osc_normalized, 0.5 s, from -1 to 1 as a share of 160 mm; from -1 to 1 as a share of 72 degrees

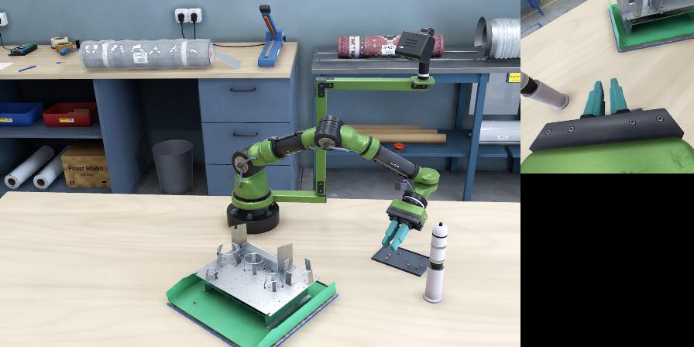R 255 408 90, 68 -49 -55, -58 -81 0, 15. Camera 1553 246 907, -90 -13 -42, -12 99 -4

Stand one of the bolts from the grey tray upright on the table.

[-0.158, 0.297, -0.303, -0.026, -0.077, 0.409, 0.68]
